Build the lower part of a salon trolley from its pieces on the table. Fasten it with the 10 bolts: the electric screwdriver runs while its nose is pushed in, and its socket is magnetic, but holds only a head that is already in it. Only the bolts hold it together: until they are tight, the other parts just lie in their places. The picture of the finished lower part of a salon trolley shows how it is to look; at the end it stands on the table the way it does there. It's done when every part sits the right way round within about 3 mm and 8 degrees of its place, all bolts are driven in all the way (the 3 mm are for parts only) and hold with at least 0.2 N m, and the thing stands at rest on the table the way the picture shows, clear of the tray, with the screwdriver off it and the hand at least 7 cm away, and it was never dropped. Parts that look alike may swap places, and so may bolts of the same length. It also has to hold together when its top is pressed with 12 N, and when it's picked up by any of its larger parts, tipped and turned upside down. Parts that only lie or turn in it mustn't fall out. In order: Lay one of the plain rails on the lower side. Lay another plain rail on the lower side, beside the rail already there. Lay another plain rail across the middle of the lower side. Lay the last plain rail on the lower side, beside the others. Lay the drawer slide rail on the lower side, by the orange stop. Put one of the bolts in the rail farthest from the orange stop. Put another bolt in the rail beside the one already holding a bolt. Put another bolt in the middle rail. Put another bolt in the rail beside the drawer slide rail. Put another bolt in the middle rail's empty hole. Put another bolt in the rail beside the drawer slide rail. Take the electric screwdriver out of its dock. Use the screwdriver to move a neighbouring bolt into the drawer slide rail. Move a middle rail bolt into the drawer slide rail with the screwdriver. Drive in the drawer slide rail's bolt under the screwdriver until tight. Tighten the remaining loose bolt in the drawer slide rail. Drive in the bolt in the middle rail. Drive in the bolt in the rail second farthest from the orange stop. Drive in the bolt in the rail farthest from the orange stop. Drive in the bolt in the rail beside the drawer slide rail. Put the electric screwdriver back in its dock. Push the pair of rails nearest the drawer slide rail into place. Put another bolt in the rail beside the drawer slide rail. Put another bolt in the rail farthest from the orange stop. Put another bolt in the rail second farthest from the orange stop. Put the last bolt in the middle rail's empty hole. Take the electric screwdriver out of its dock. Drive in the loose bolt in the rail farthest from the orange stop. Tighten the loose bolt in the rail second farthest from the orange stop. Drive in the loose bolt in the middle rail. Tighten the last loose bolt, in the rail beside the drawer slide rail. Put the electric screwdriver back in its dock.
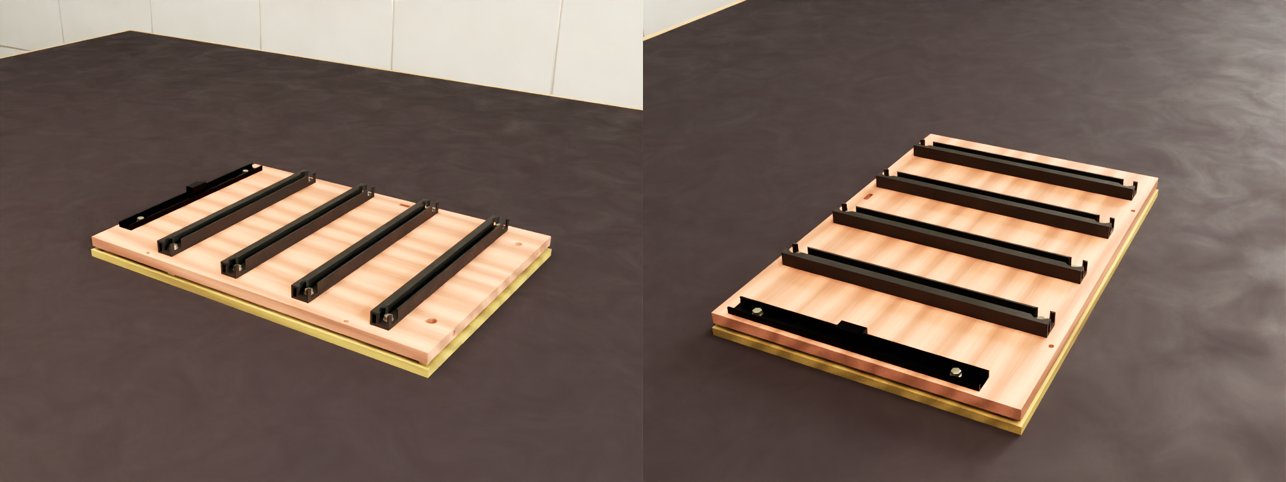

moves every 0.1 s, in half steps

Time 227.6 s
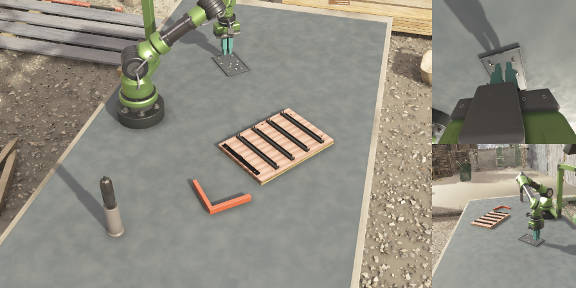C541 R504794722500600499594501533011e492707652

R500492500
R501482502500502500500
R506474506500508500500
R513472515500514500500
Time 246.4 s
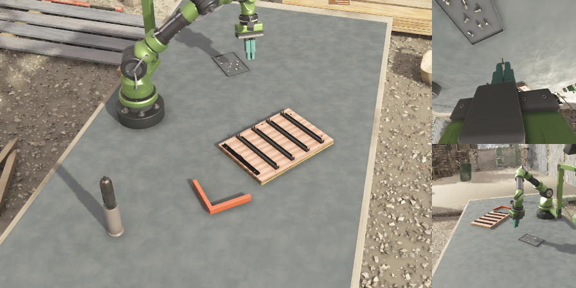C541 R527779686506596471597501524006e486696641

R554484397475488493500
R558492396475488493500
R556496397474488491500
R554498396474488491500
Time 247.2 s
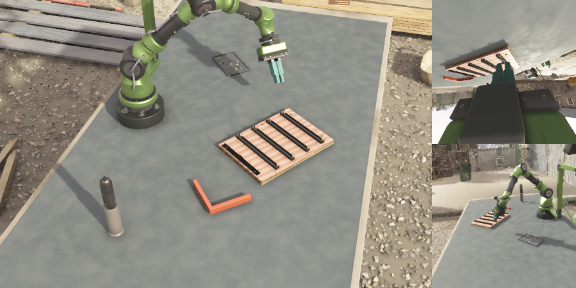C541 R551777642525578442591501541006e484693633

R555498399477488488500
R555498399477488488500
R553502402477488486500e511514474
R552508402477488486500
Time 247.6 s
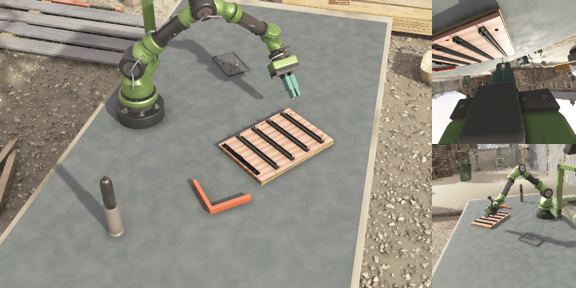C541 R561776623535566434588501548006e486695628

R552510402477488486500
R553510402479488486500
R554510404479486486500
R551512409481488485500
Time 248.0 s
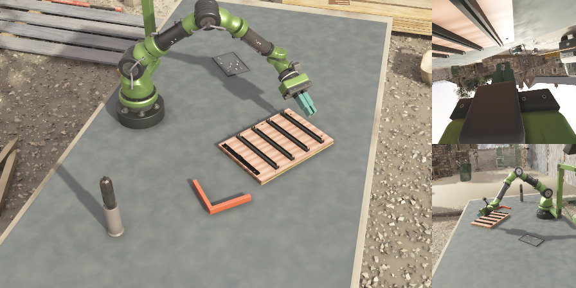C541 R574779600549549428583501556006e489700624

R544520426484490488500e523538472
R532528446489492491500
R518536469494496494500
R507536489
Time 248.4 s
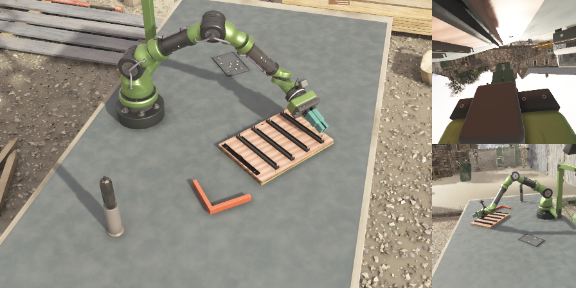C541 R581784587556539427580500561006e494708619

R501526497
R500514500
hold
hold
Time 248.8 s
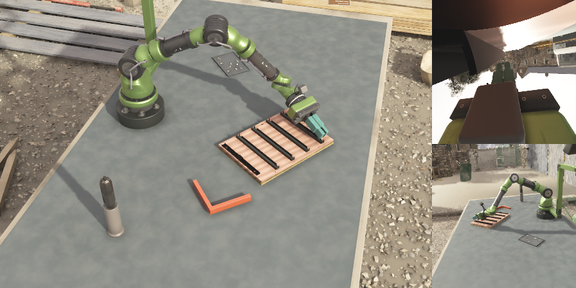C541 R581788587556538427580500561006e495711619

hold
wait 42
R500502500
R500504500
R503508501
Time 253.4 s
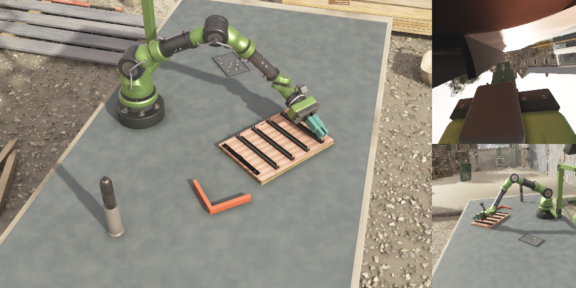C541 R581788587556539427580500561006e495711619

R503508501
R501508502
R500506500
R500506500
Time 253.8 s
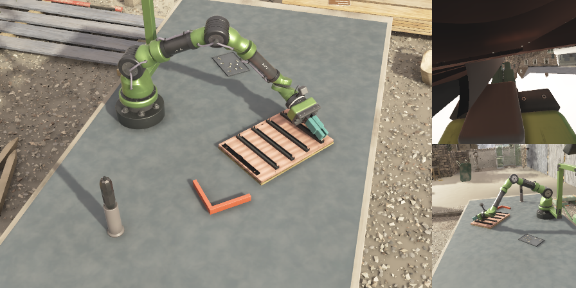C541 R582790587556539427580500561006e496712620

R500506500
hold
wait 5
R500502500
R500498500
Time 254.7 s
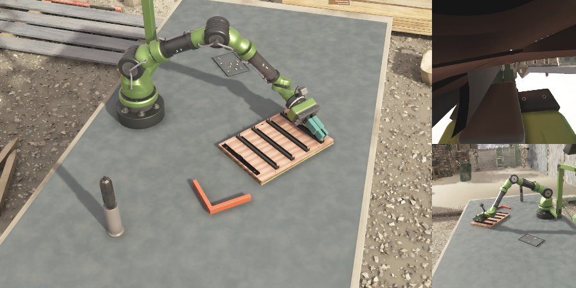C541 R582790587556538426580500561006e496712620

R502496499
R501498497
hold
hold
R498504501
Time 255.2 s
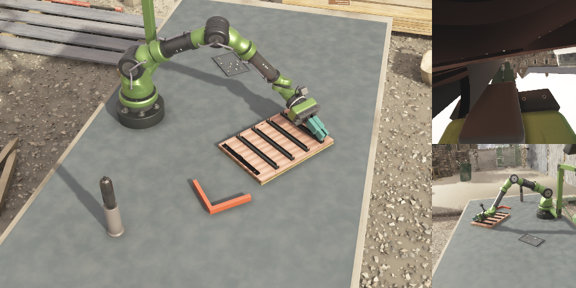C541 R582790587556539427580500561006e496712620

R499506503
hold
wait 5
R501502502
R501498502
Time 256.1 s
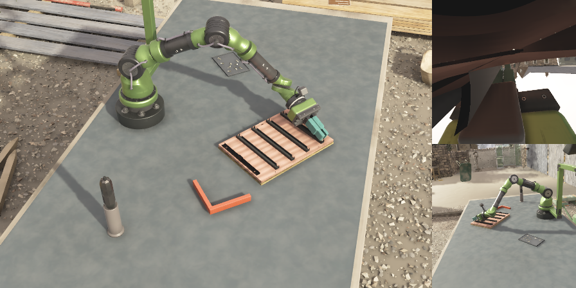C541 R582790587556538426580500560006e496712620

R498496501
hold
hold
R500502500
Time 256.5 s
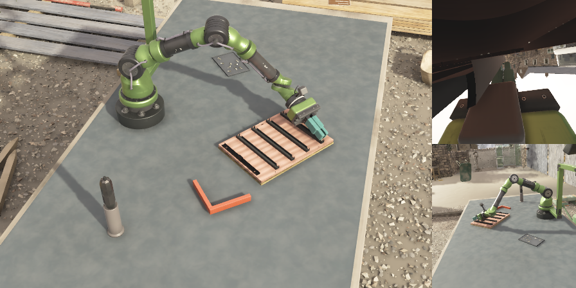C541 R581790587556539427580500561006e496712620

R500504500
R501506502
hold
hold
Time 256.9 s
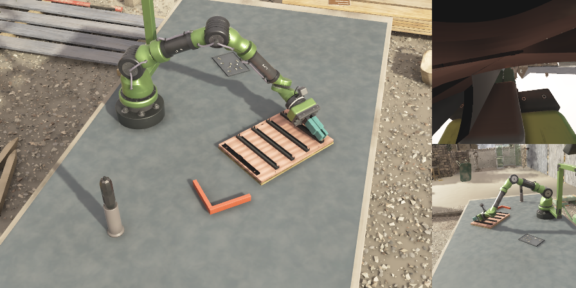C541 R582791587556539426580500561006e496712620

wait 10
R500500500500500500514
R500500500500500500505
hold
hold
hold
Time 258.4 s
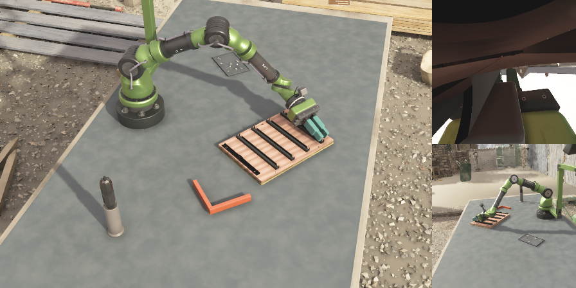C541 R582791588556539427580500561011e496712620

R499494498
R499488498
R497476503
R493466511503498501500
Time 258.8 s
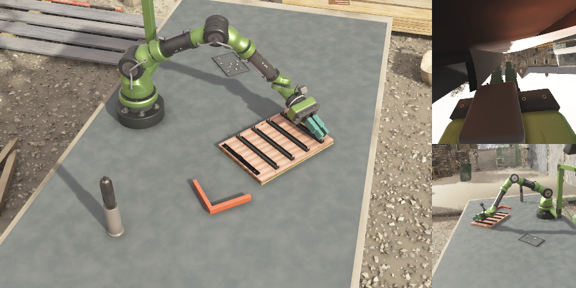C541 R581788587556539426580500561011e495711620

R480462531508496506500e472456496
R463468551512492511500
R449476572517490514500
R441484585520490517500
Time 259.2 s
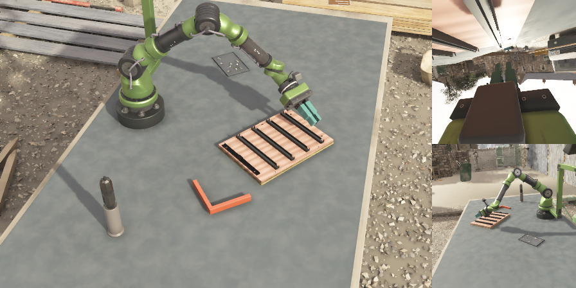C541 R574781598557548433576500565011e488699620

R437488595520488519500
R436490597521488521500e456452505
R434494598521488521500
R433496596521488521500
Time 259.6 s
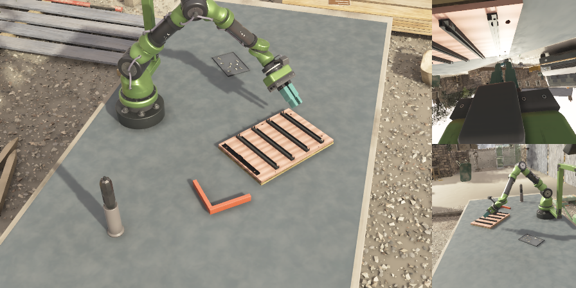C541 R560779617554565446570500571011e478689622

R434500598522486523500
R434504598520486523500
R434506598520488523500
R434506598518488524500e484488503
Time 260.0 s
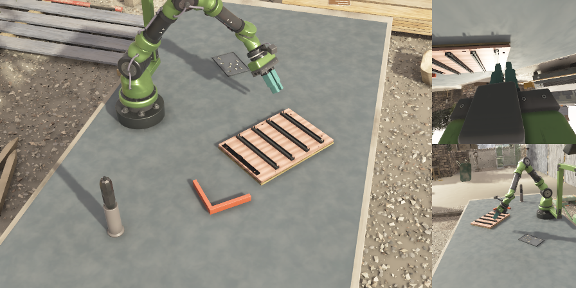C541 R546779638547579462563500578011e472683624

R434506598518486524500
R433504596518488526500
R434506598518488526500
R433508600516486526500
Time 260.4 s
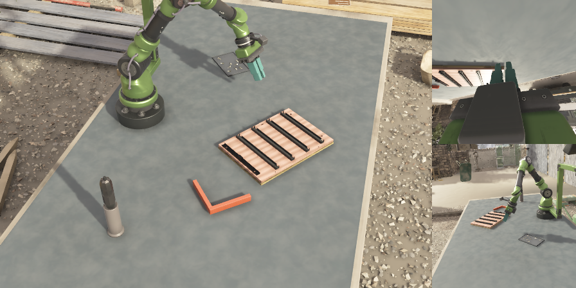C541 R532780658535591476555501583011e470682625

R432514598516486526500
R433520596516488526500e529520506
R435524595514488525500
R435524595514488525500
